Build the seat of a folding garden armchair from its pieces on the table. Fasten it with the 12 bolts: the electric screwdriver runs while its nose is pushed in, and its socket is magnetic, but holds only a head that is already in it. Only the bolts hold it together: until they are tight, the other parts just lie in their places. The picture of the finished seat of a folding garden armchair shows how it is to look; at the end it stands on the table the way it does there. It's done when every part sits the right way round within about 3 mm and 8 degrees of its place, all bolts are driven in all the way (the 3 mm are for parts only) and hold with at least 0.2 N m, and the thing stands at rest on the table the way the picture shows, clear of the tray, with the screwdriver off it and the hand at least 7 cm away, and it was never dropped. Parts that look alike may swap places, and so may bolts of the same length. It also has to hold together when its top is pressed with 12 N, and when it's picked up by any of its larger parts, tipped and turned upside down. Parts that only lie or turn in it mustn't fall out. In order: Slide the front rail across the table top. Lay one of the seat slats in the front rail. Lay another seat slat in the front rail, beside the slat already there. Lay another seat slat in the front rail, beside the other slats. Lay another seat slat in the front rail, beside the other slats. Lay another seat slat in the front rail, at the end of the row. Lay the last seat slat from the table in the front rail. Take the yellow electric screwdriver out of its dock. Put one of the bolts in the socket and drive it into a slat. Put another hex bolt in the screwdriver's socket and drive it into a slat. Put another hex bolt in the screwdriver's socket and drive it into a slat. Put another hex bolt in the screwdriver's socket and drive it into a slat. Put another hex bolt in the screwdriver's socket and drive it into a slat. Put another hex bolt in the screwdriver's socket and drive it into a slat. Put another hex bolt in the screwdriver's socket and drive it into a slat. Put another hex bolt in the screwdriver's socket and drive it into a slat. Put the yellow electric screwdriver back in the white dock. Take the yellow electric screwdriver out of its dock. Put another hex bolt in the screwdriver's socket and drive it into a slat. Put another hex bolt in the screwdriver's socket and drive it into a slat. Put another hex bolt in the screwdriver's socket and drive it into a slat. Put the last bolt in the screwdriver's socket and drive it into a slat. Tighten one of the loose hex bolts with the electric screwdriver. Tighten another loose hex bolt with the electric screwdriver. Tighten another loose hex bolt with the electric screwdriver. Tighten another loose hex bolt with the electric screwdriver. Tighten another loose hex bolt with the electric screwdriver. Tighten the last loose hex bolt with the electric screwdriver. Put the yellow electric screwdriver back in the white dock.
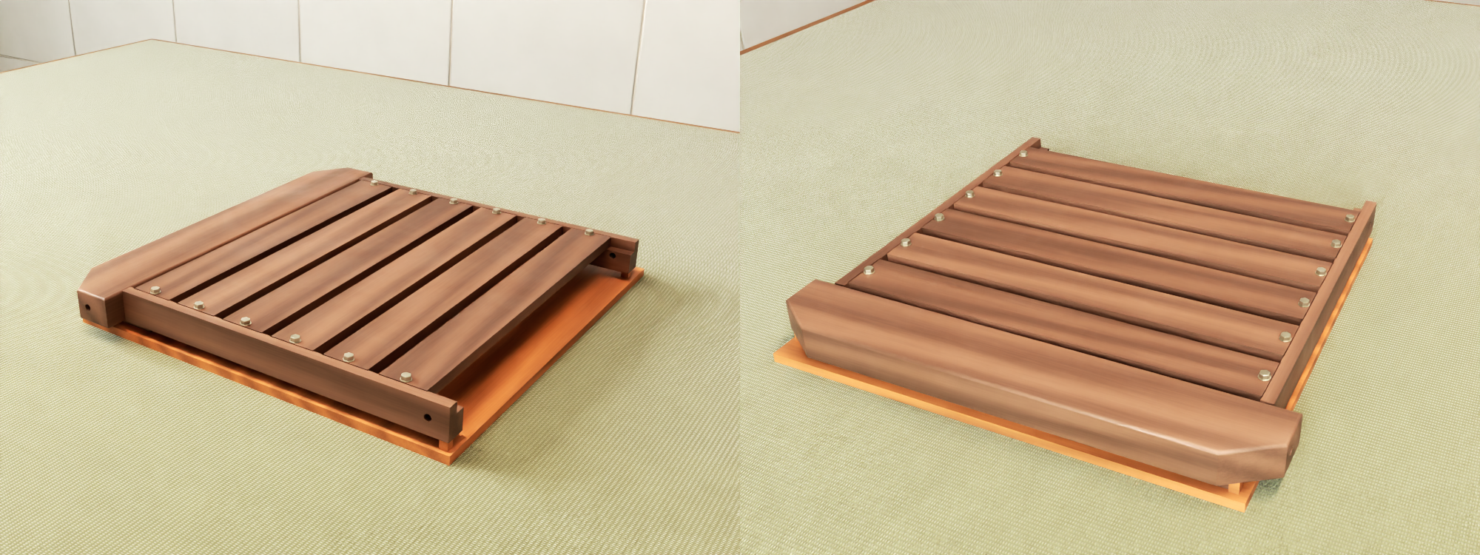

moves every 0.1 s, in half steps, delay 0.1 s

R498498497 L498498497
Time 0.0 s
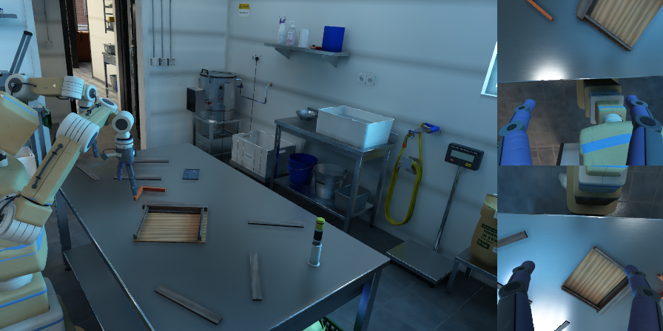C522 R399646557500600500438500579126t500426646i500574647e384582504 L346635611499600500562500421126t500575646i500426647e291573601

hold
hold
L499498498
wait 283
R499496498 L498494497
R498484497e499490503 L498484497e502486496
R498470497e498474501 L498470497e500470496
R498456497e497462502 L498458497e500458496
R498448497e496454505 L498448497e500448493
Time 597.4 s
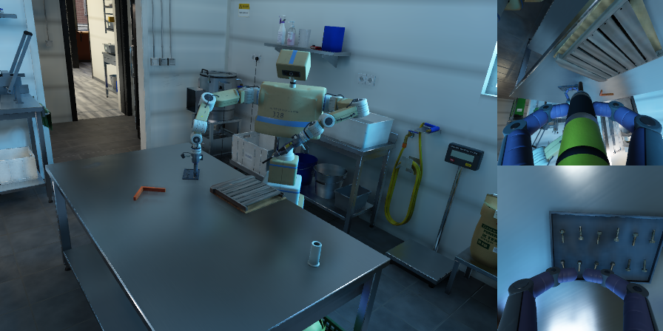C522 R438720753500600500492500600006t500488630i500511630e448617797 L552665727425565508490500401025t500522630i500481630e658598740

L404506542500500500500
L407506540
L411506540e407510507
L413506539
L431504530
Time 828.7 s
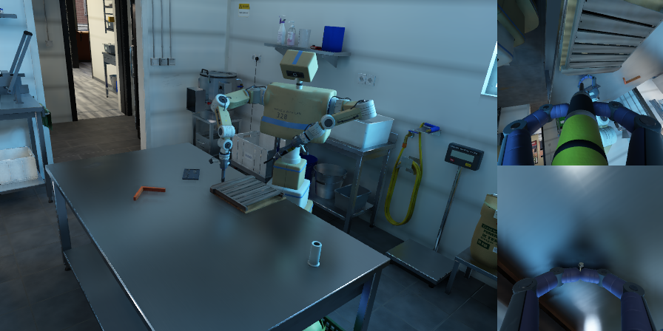C522 R479723745500600500496500600000t500493629i500507630e468616785 L557665722430568521451475417024t500522630i500481630e658595714

Re499522506
R499498503
R500496504
R500490504
R501482502i500496498
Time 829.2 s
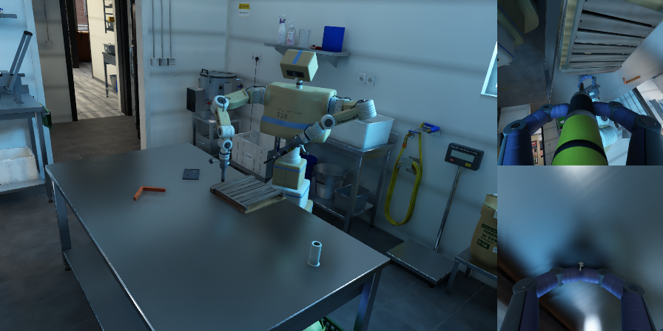C522 R479723745500600500497500600000t500493629i500507630e467618787 L557665722430568521451476417024t500522630i500481630e658594714

R501476502
R501474502
R501478502
R501486502
hold
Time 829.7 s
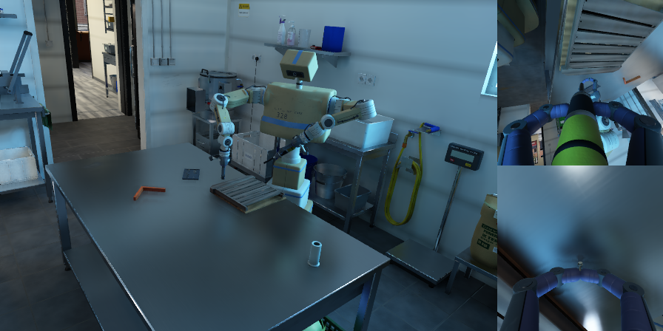C522 R479718745500600500496500600000t500493629i500507630e466615788 L557665722430568521451475417024t500522630i500481630e658594714

hold
hold
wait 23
R502496503500504500500
R501494502501518497500
R499492503498534494500
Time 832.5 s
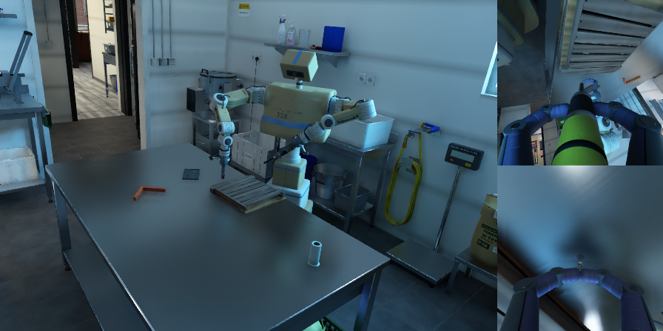C522 R479717745500600500499500600000t500493629i500507630e466615788 L557665722430568521451475417024t500522630i500481630e658594714

R499488503499546491500
R500486504500552488500
R500486504500556488500
R500488504501554487500
R499486503501554487500
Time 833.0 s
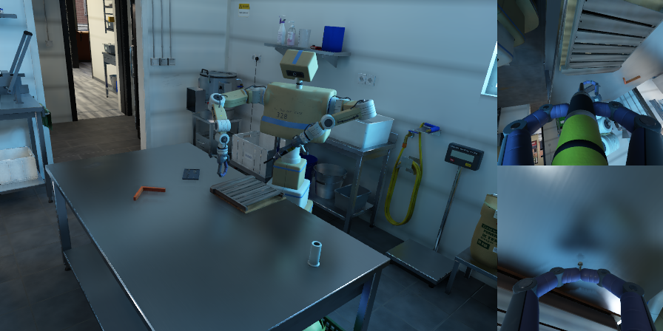C522 R479715745508600497542499591000t500493629i500507630e462617792 L557665722430568521451475417024t500522630i500481630e658594714

R499486503504554488500
R501486502506554487500
R499486503506554487500
R499488503506554487500
R502488503508554486500
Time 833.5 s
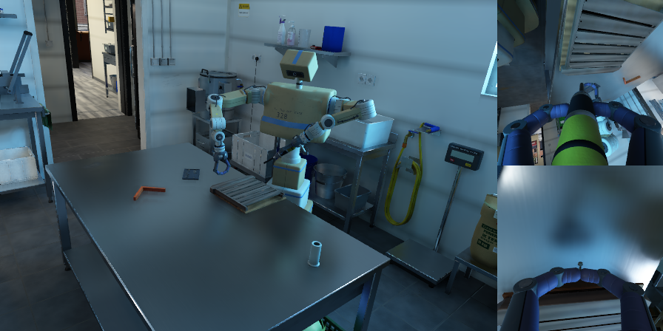C522 R478712745518598495579489560000t500493629i500507630e459618797 L557665722430568521451476417024t500522630i500481630e658594714

R502486503508552486500
R500486504509552485500
R500488504512552485500
R500490504512552485500
R500488504512552485500
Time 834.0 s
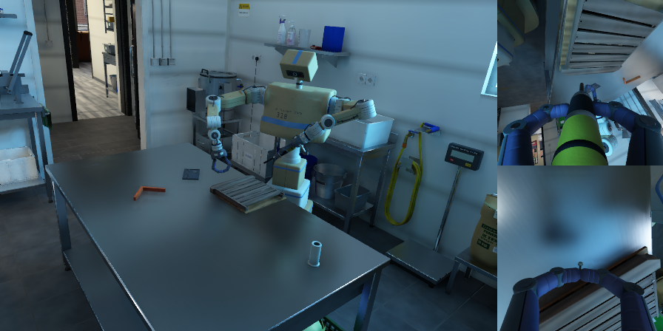C522 R479709746528596492595474515000t500493629i500507630e456621801 L557665722430568521451475417024t500522630i500481630e658594714

R500486504514552484500
R500488504515552483500e495502508
R499488506515552483500
R500486504516550485500
R500484504518550484500
